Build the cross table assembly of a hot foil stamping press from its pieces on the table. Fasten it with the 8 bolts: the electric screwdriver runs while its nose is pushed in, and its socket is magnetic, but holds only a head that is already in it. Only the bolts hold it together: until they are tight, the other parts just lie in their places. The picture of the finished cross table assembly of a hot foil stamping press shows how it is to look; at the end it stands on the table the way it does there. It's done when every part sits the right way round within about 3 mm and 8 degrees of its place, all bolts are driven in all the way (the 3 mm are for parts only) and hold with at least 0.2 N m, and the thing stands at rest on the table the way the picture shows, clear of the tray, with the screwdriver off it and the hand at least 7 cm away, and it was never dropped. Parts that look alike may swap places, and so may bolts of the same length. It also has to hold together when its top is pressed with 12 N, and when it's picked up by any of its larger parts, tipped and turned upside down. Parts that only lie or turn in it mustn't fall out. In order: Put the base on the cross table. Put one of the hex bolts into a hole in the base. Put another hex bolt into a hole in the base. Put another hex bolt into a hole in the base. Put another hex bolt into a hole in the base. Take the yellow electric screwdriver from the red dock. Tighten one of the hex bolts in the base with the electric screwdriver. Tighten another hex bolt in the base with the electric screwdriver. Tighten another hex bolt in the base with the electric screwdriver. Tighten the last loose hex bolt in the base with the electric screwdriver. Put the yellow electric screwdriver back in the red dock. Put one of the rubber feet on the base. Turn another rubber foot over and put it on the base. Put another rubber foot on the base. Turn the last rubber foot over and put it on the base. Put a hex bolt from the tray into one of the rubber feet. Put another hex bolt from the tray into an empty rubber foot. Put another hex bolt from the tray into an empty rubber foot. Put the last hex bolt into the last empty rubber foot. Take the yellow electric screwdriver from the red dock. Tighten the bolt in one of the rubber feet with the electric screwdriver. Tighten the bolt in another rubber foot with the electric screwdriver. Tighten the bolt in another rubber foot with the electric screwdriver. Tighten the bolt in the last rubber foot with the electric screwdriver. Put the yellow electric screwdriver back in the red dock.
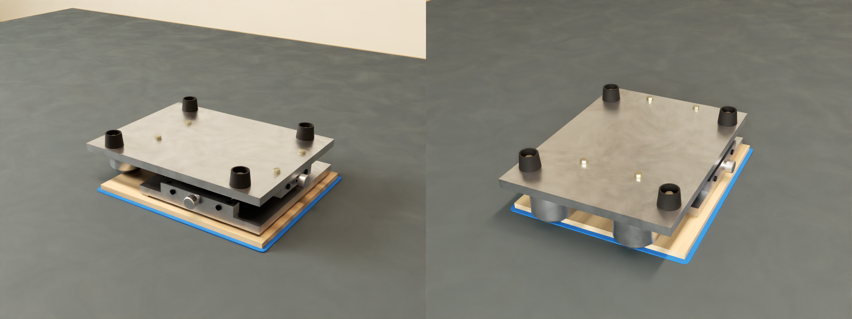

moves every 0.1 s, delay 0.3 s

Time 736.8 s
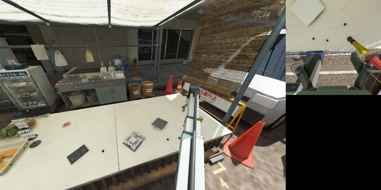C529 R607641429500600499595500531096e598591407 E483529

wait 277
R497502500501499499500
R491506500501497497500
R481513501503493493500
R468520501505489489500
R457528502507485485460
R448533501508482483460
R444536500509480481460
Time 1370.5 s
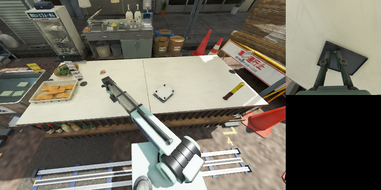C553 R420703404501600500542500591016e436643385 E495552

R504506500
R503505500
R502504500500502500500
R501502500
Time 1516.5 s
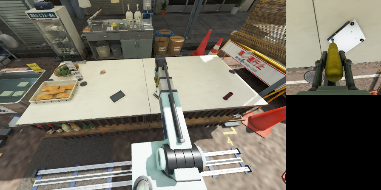C553 R536656413506600503599494509035e534603386 E495552

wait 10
R500503500
R500499500
R502494499
R507485495
R515478489
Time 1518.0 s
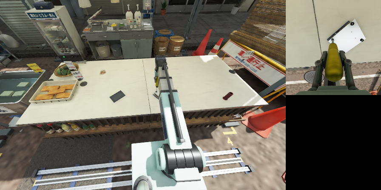C553 R536655413506600503599494509035e534603386 E495552

R526474477499500500500
R536477467498500500500
R541487463498500502500
R543496462
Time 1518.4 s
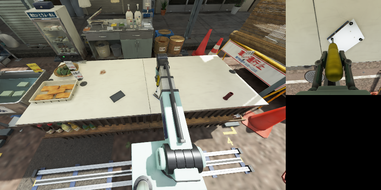C553 R540650410505600503599495509035e538598383 E495552

R537506468
R528511477499500501500
R516511487
R509508494
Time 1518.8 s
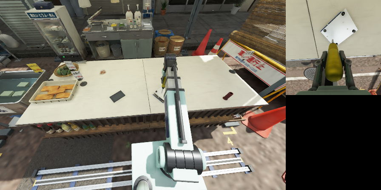C553 R554648398503600501600497509035e549597373 E495552

R503504498
hold
hold
hold
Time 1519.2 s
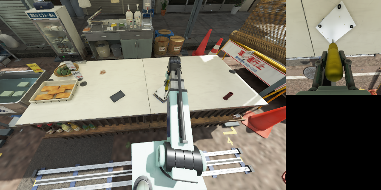C553 R557651395503600501600497509035e553599370 E495552

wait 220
R500499499
R501499496
R502500492
R503500490
R503500489
hold
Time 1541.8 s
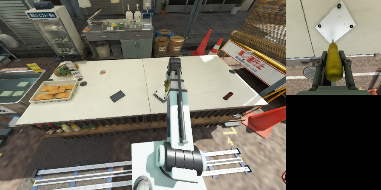C553 R557652395503600501600497509035e553600369 E495552

hold
hold
hold
hold
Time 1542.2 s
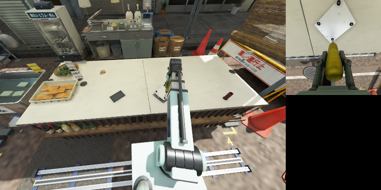C553 R558652392503600501600497509035e554600367 E495552

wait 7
R499498500499500499500
R498498501
R497498501499500498500
R497498501
hold
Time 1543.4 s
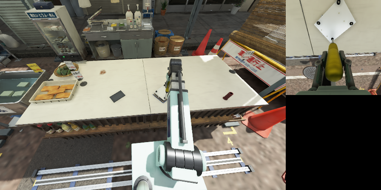C553 R558652392503600500600497509035e553600367 E495552

hold
hold
hold
hold
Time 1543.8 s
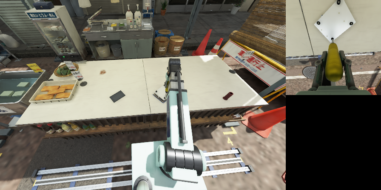C553 R557652392504600500600496509035e552600368 E495552

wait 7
R500499501
R501499501499500501500
R502499502
R503498502498500502500
R502498502
hold
hold
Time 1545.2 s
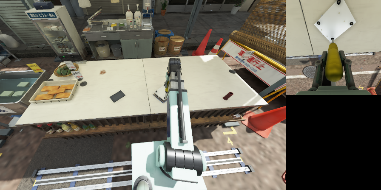C553 R557652393503600499600497509035e553600369 E495552

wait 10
R500501500
R500503500
R500504500
hold
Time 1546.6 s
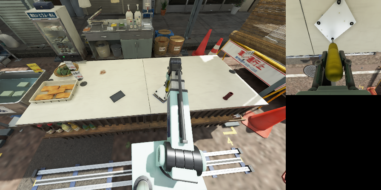C553 R558652393503600498600498509035e554600370 E495552

hold
hold
hold
hold
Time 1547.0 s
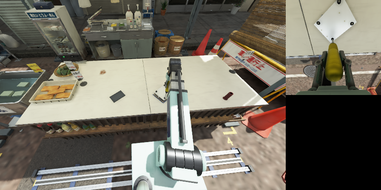C553 R558653393503600498600498509035e554601370 E495552

hold
hold
hold
hold
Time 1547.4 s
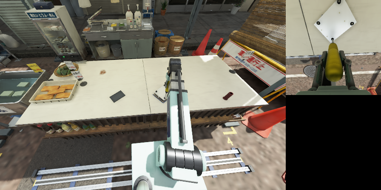C553 R558653393503600498600498509035e554601370 E495552

hold
hold
hold
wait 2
R499499501
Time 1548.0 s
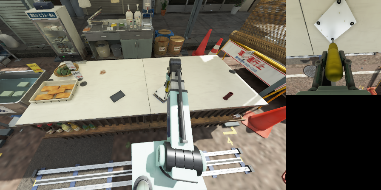C553 R558653393503600498600498509035e554601370 E495552

R499500501
R499502501
R500503500
R500504500
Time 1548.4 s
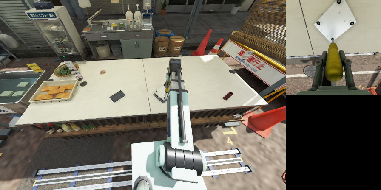C553 R557653393503600498600498509035e553601370 E495552

R500505500
R500506500
hold
R500505500
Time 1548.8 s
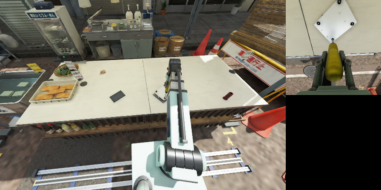C553 R557654394502600498600498509035e553602370 E495552

hold
hold
hold
hold
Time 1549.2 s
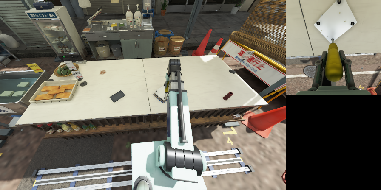C553 R557654394503600498600498509035e553602370 E495552

hold
hold
hold
hold
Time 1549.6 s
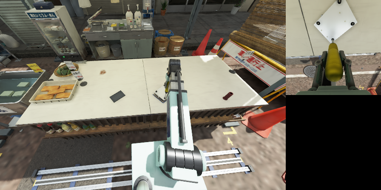C553 R557654394503600498600498509035e553602370 E495552

hold
hold
hold
hold
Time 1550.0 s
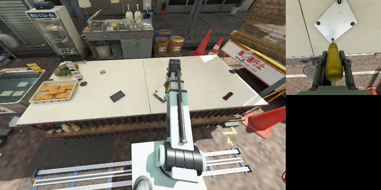C553 R557655394503600498600498509035e553602370 E495552

hold
hold
hold
hold
